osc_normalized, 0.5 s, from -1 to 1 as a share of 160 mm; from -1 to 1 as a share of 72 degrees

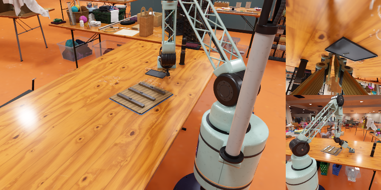R 560 -514 45, 35 -74 -58, 90 43 -1, 6. Base. Camera -7 943 728, 39 -77 -50, -89 -46 1

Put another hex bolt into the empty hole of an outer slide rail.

[-0.119, 0.253, 0.239, -0.067, 0.225, -0.077, 1.00, 0.000, 0.000, 0.000]
